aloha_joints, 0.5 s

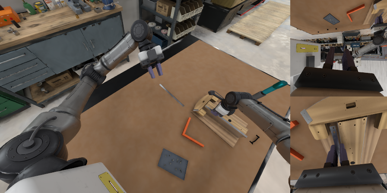R joints 93 15 -126 57 114 -63 135, 666 -155 79, 0 0 -100, 99 -15 0, 10. L joints 60 43 -35 101 119 -100 -63, 473 197 339, -30 -71 -64, 85 -50 16, 24. Torso joints 289. Base. Head 40 60. Camera 211 43 661, 38 32 -87, 64 -77 0
[1.055, 0.748, -0.606, 1.760, 2.083, -1.743, -1.102, 0.26, 1.629, 0.258, -2.202, 1.000, 1.988, -1.096, 2.351, 0.11, 0.289, 0.000, 0.000, 0.000, 0.697, 1.048]

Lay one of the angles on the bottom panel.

[1.061, 0.747, -0.605, 1.759, 2.086, -1.745, -1.097, 0.26, 1.599, 0.240, -2.180, 0.938, 1.982, -1.112, 2.331, 0.08, 0.286, 0.000, 0.000, 0.000, 0.695, 1.048]
